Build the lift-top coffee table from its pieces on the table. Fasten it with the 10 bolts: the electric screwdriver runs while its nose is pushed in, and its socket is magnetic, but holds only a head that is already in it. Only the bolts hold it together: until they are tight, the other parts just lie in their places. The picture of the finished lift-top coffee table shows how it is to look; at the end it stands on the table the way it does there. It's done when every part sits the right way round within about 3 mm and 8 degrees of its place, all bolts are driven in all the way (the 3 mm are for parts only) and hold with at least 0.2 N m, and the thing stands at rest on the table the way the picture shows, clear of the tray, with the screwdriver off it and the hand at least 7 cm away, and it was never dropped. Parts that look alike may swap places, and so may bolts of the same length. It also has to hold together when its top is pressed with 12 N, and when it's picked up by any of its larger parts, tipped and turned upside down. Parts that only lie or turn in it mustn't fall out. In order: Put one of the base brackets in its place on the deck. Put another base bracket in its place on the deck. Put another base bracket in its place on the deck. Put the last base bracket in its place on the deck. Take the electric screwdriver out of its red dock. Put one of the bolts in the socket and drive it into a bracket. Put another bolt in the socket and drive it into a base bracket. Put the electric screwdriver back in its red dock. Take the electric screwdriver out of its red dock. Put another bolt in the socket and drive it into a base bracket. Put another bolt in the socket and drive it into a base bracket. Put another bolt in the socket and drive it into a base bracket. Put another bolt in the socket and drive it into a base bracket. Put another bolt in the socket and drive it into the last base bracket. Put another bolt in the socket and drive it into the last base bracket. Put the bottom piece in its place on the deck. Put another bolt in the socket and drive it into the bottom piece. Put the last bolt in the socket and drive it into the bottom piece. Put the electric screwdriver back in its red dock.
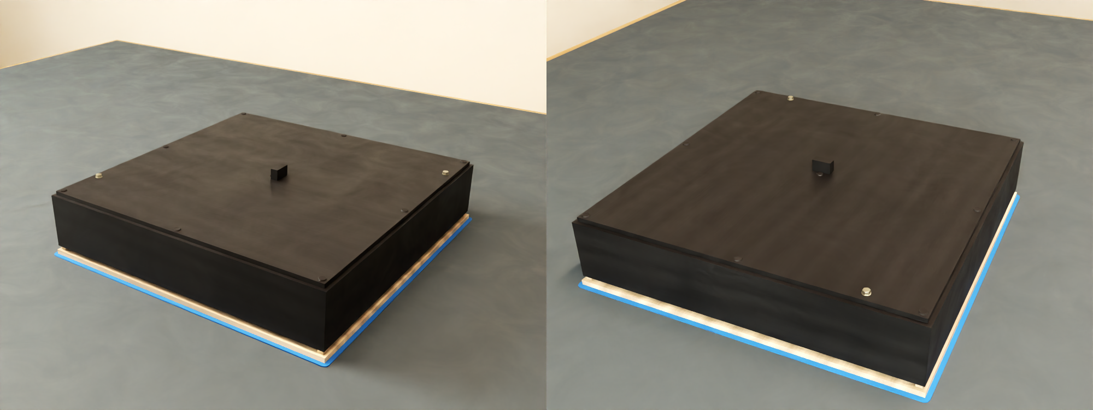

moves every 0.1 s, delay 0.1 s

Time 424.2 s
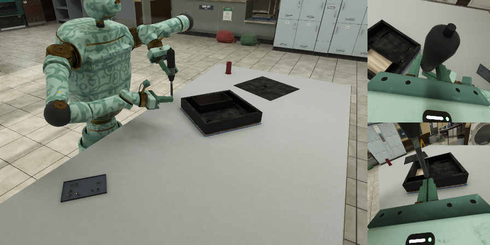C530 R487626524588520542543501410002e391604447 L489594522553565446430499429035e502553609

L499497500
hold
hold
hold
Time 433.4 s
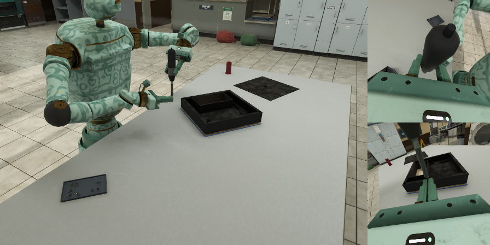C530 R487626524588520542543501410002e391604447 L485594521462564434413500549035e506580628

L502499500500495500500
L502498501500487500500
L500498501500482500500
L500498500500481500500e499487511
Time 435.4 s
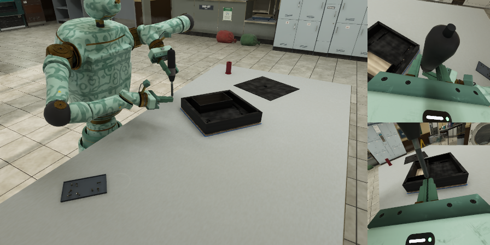C530 R487626524588520542543501410002e391604447 L489594522552564444428499431035e503554613

hold
hold
L499498501
hold
hold
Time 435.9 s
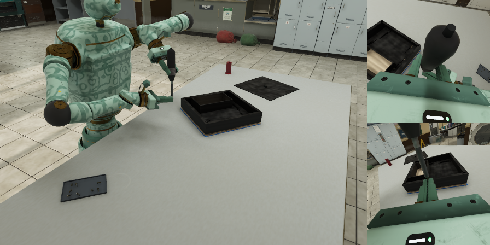C530 R487626524588520542543501410002e391604447 L489594522553565446429499429035e502552610

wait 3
L500498501
hold
L499497500
hold
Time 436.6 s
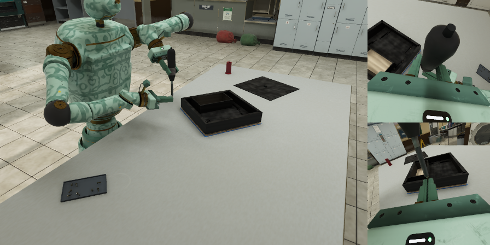C530 R487626524588520542543501410002e391604447 L490594522553565446429499429035e502552611

hold
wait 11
L500499501
L500500501
L499500500
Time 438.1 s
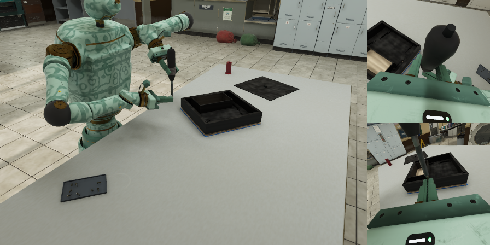C530 R487626524588520542543501410002e391604447 L490593522553565446429499429035e502552611

L499500500
L500500501
L501499502
L499499502
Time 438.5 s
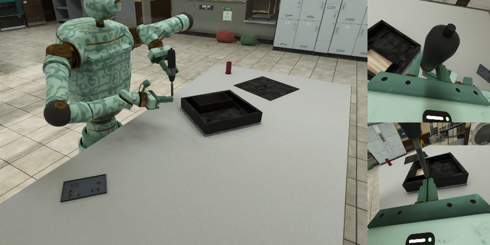C530 R487626524588520542543501410002e391604447 L490594522553565446429499429035e502552611

L497499501500500499500
L498499499
L500499499500502500500
L500499500500509500500
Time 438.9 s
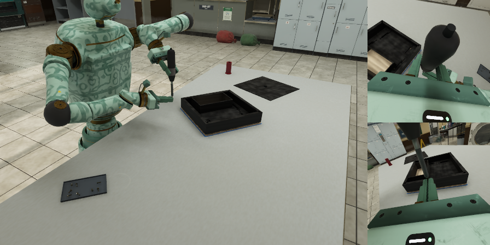C530 R487626524588520542543501410002e391604447 L489594522554565446429500429035e502552610

L498498501500516500500
L497498500500519500500
L497498499500519499500
L498499499499519499500
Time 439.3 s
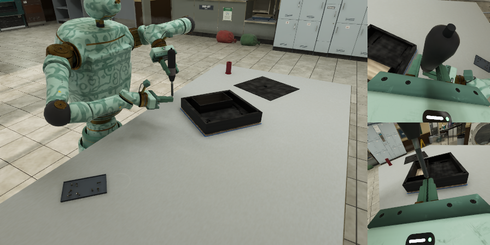C530 R487626524588520542543501410002e391604447 L489594522541565437417499445035e504559618

L499499500499519500500
L498498501500519500500
L496498501500519500500
L496498499499519500500
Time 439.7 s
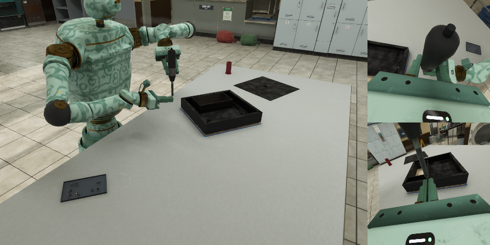C530 R487626524588520542543501410002e391604447 L488594521522565427404500471035e506567627

L498498499499519500500
L499499501500519500500
L498499502500519500500
L496499501500519500500
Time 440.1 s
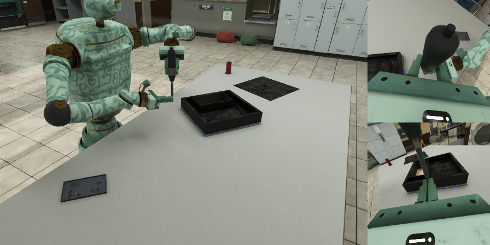C530 R487626524588520542543501410002e391604447 L487594521500565424400500500035e506572632

L496498500500519500500
L497499500499519500500
L499499500499518500500
L498498502500518500500
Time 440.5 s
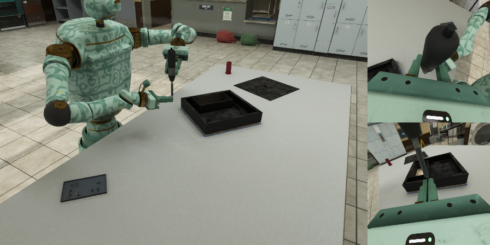C530 R487626524588520542543501410002e391604447 L486594521478565427404500529035e506576632

L497498503500517499500
L498498501
L499498499500502500500
hold
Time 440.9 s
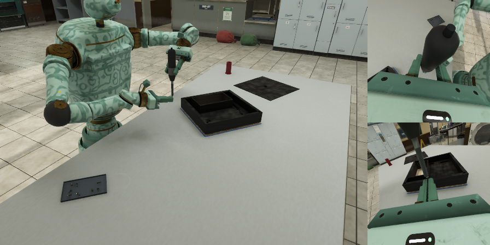C530 R487626524588520542543501410002e391604447 L486594522462565434413500549035e506579628

L499497501
hold
hold
hold
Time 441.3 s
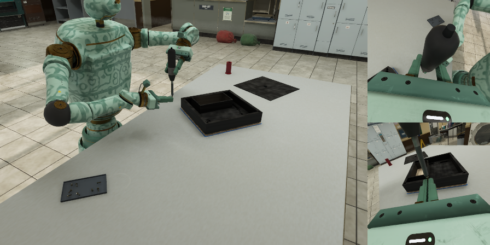C530 R487626524588520542543501410002e391604447 L485593521462565434413500549035e506578628

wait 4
L500498500
hold
L499497501
hold
hold
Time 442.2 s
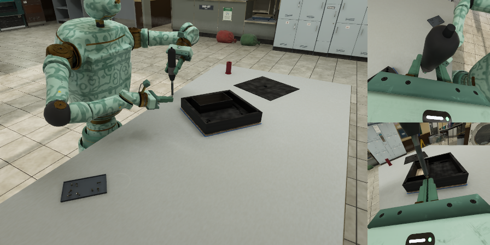C530 R487626524588520542543501410002e391604447 L486593521462565434413500549035e506578628

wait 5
L499496500
L499495500
L500495501
L500495501
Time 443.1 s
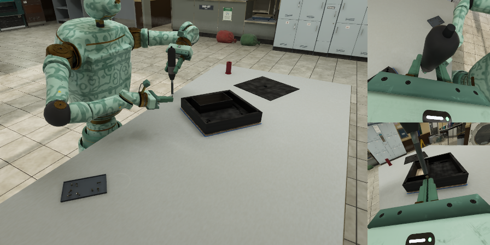C530 R487626524588520542543501410002e391604447 L485592521462565434413500549035e506578628

L500495501
hold
L499498500
hold
hold
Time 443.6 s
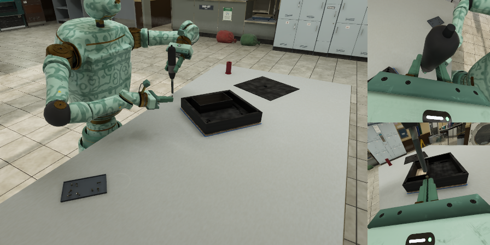C530 R487626524588520542543501410002e391604447 L486591521462565434413500549035e506577628

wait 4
R498500500
R492500497
R484499493
R475499488
R469499484
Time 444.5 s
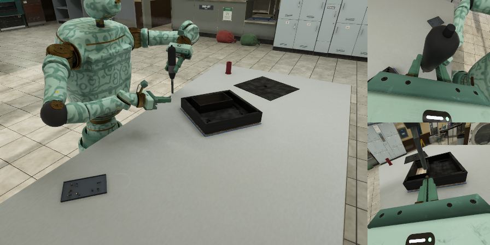C530 R484627523588520542543501410002e387604446 L486591521462565434413500549035e506577627

R469501481504501504500
R472504477509503511500
R476508471515506519500
R478510466521509525500
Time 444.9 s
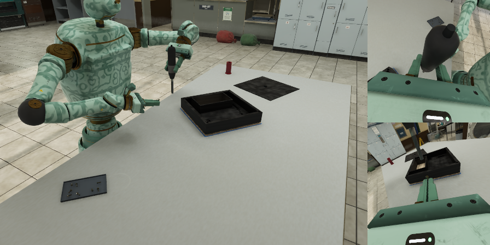C530 R471627514588524541540510409002e371599442 L486591521462565434413500549035e506577628

R479511463523511528500
R479512462523514529500
R480512464521516527500
R481511465519516526500e489463500
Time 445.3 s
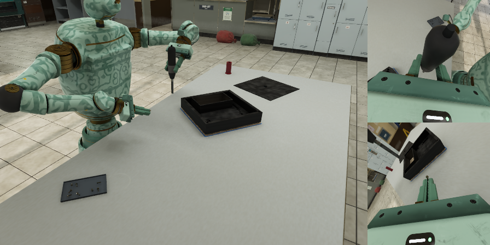C530 R461632498581545539513551415002e359585440 L486591521462565434413500549035e506577628

R481511465518518526500
R481511461518521527500
R480511462517523526500e484493504 L499498501
R479511463516524526500e480509504
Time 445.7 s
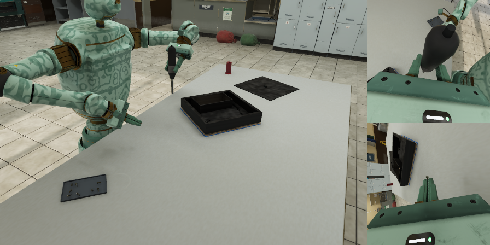C530 R453637483570563534468569436002e353571440 L486591521462565434413500549035e506577627

R477512463515526526500 Le499497501
R477510462514527525500e487509504
R477509461512528524500 Le499498500
R478512459511530524500e496507501
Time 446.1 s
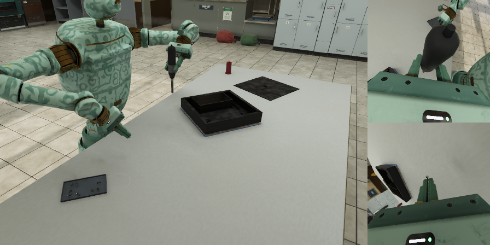C530 R444642466554580526425560473002e346574442 L485591521463565433413500549035e507577627

R479509461508531522500 Le499497500
R477511461506533522500e502502500
R477507461504533521500
R476510461503534520500
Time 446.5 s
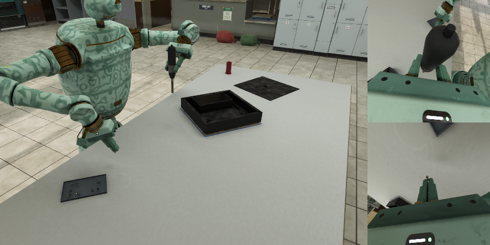C530 R434646449536592517408532521002e345575442 L486591521462565433413500549035e507577628

R479507460501535519500
R477507461499535518500e511499497
R477508463498534516500 Le498497500
R480510466496531514500e513498497
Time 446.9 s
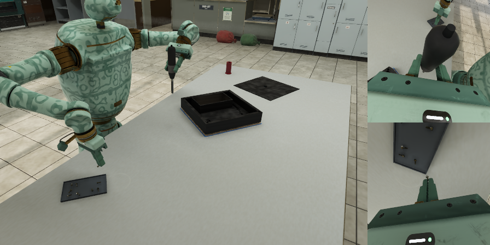C530 R424651432515599507426506567002e348575441 L486591521462565434413500549035e507577627

R486512476496522510500
R492517488498511506500
R498513495499504502500e506505499
R499510499
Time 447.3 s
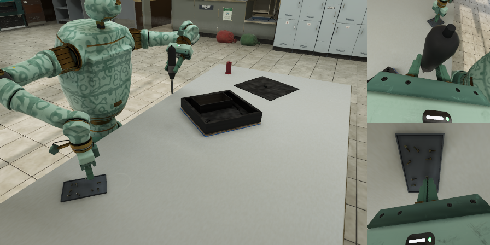C530 R418657421501600501451499587002e353575440 L486591521462565434413500549035e507577627

R499507501
R501505500
hold
hold
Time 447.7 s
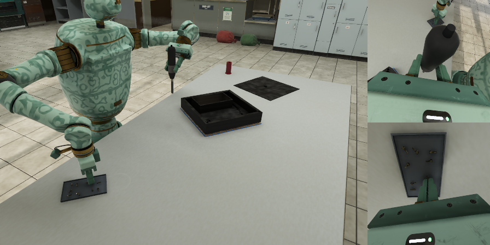C530 R418660421501600501452500588002e354576440 L486591521462565434413500549035e507577628

R499499501
R499500501500500500514
R499500500500500500507
hold
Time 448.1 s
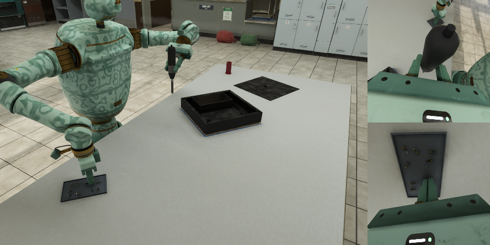C530 R418661421501600501452500588003e354576440 L486591521462565434413500549035e507577628

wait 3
R500499501
R500497501
R500495500
R499492500
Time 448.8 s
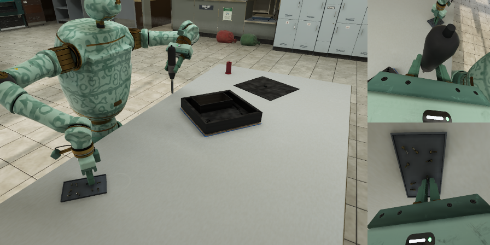C530 R419660421501600501452500588007e354576440 L486591521462565434413500549035e507577628

R499489500
R500488501
R500488501
R500490500
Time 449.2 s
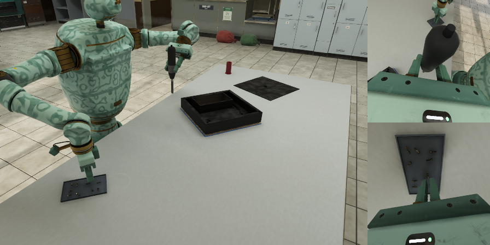C530 R418656421501600501452500588007e353576440 L486591521462565434413500549035e507577628

R499493500
hold
hold
hold
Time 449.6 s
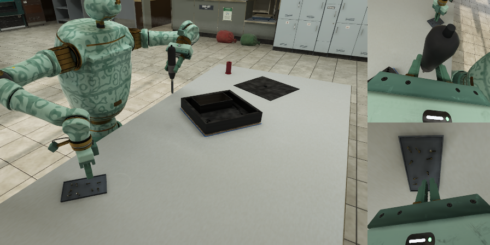C530 R418653421501600501452500588007e352575440 L486591521462565434413500549035e507577628

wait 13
R500499501500500500503
R500498501
R500497500 L499497501
L499497501499500500500
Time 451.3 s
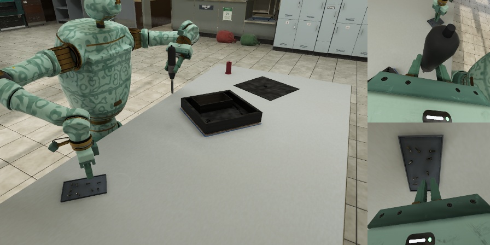C530 R418653421501600501452500588010e352575440 L486591521462565434413500549035e507577628

R499498500 L500497501
R499498501 L500498501
hold
R500499500
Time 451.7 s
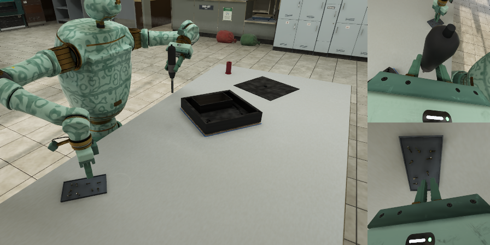C530 R418652421501600501452499588010e352575441 L486591521462564433413500549035e507577628

hold
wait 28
R499502500499499500500
R498506500499498500500
R498511501500497500500
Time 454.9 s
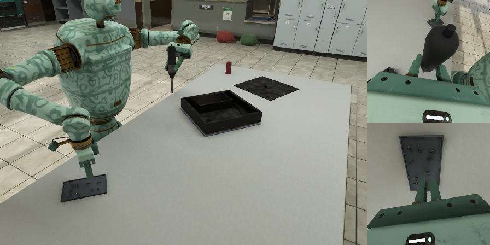C530 R418653421501600500451500587010e352575441 L486591522462564433413500549035e507577628

R499514500500496500500
R499513500
R499511501
R499507501
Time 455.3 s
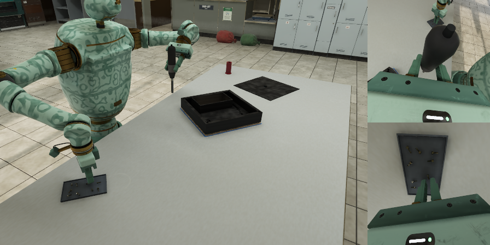C530 R418659421500600500448500585010e353576440 L486591521462564433413500549035e507577628

R499504500
hold
hold
R500499501500500499497
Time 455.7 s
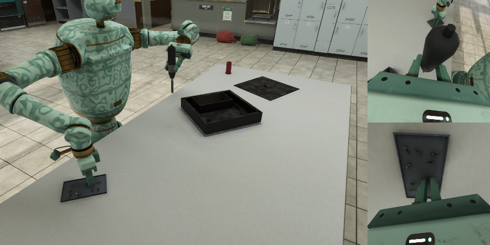C530 R418661421501600500447500585010e354577440 L486591521462564433413500549035e507577628

R500499501500500499504
R500499500500500500500
hold
hold
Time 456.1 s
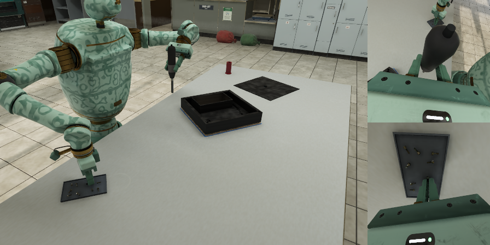C530 R418661421501600500447500585004e353577440 L486591522462564433413500549035e507577628

R499499501
R499500501
hold
R499502500
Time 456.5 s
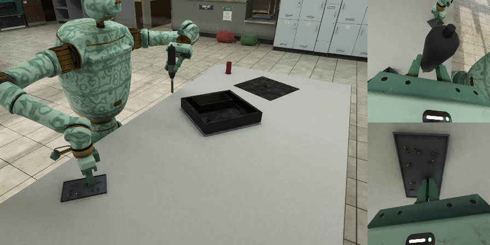C530 R418661421501600500447500585004e353577440 L486591522462564433413500549035e507577628

hold
R499501501500500500495
hold
R500501500
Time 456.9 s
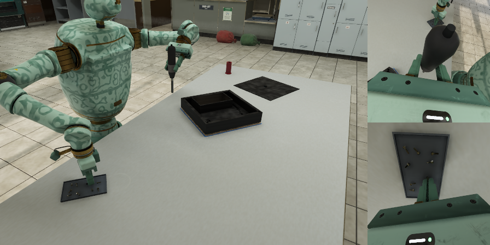C530 R418661421501600500447500585001e353577440 L485590522462564433413500549035e507577628

hold
hold
hold
hold
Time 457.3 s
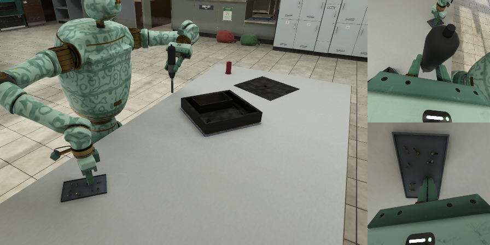C530 R418661421501600500447500585001e354577440 L485591522462564433413500549035e507577628

hold
hold
hold
hold
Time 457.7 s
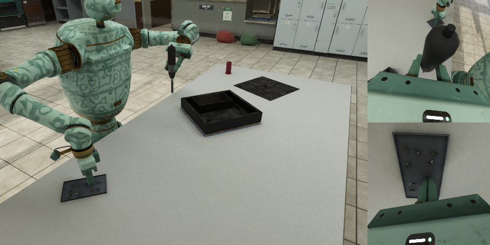C530 R418661421501600500447500585002e354577440 L486591522462564433413500549035e507577628

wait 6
R500498500
R500495501500499499500 L500497501
R503488505501495498500 L499496501
R506482511501491496500
R510480519501485493500
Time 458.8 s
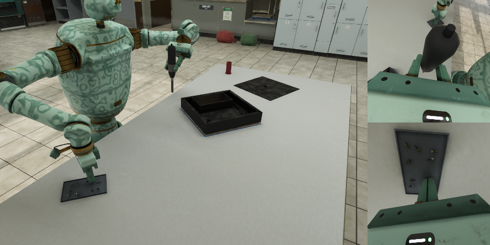C530 R419658422503600501443501582002e352577440 L485590522462564433413500549035e507577628

R514480526502479490500
R518482531502473487500 L500499501
R520486535500470485500 L500500501
R521489538498468483500
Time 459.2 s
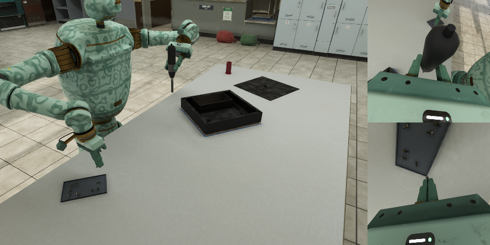C530 R426650434518598506419511558002e347577442 L486590522462564433413500549035e507577628

R522491539497468482500 L499499500
R522491538495468481500 L499499500
R522491538493468480500
R522491539491469480500
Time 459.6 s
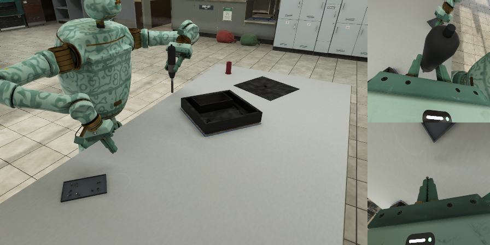C530 R436646451539591514408538512002e343578443 L486590521462564433413500549035e507577628

R522491540489470479500
R521490539488471478500 L500499501
R521489539486471477500
R522489540485472476500
